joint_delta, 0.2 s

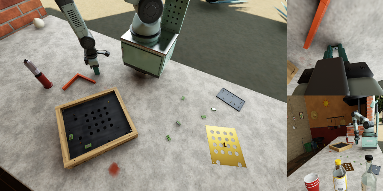R joints 47 54 -2 135 -13 -10 9, 197 -259 15, 1 0 -100, -70 -71 -1, 23. Camera 604 231 644, -51 -19 -84, -44 89 6

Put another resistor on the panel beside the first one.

R500500500500500500500494
